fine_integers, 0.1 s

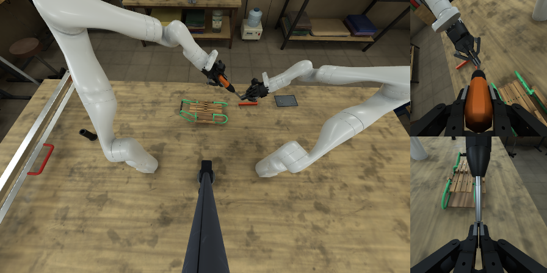R 477 -222 124, 0 76 -65, 100 0 0, 2. L 477 -70 252, 2 -68 -73, -84 39 -38, 33. Camera -101 2 803, 41 1 -91, 3 -100 0
47727,-22211,12415,-17100,-17051,-7919,187,47655,-6975,25243,12732,-23208,9242,3304

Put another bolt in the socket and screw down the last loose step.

47735,-22110,12714,-17855,-17772,-7020,0,47599,-7054,25305,12679,-23151,9303,2315
